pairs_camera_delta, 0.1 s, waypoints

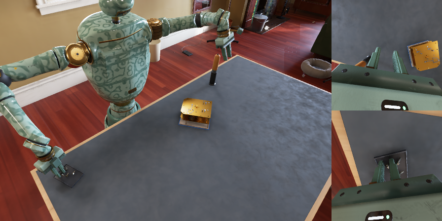R -483 285 945, 12 77 63, 48 -60 64, 15. L 344 -300 1151, 31 78 54, -66 59 -47, 33. Base. Camera 866, 0 -74 -68

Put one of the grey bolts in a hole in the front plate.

R: rotation rx=+0.0 ry=-0.1 rz=-0.1 grip=-15 | L: position x=+0 y=-1 z=+1 rotation rx=+0.2 ry=-0.8 rz=+0.0 | base forward=+0 left=+0 turn_left=+0.0
